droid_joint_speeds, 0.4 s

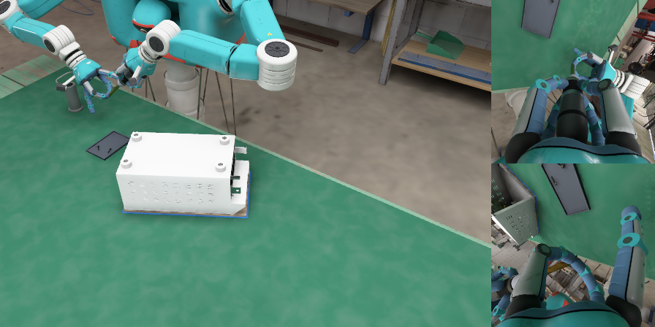R joints 47 49 -61 128 -110 51 63, 319 -36 104, 0 71 -71, -96 -20 -20, 0, tips 0 -5 110, 85 0 117, 0 5 110, -85 0 117. L joints 62 59 -59 135 -95 50 62, 318 56 202, 0 -71 -71, 91 -29 29, 22, tips 0 17 122, 19 0 123, 0 -18 122, -17 0 122. Torso joints 415. Base. Camera 1129 886 848, -66 -36 -66, -48 87 0

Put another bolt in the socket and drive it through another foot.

[0.00, 0.00, 0.00, 0.00, 0.00, 0.00, 0.00, 1.00, 0.000, 0.000, 0.000, 0.000, 0.000, 0.000, 0.000, 0.000, 0.000, 0.000, 0.000, 0.000, -0.01, -0.03, -0.01, -0.01, -0.04, 0.00, 0.06, 0.94, 0.000, 0.000, 0.000, 0.000, 0.000, 0.000, 0.000, 0.000, 0.000, 0.000, 0.000, 0.000, 0.000, 0.000, 0.000, 0.000]
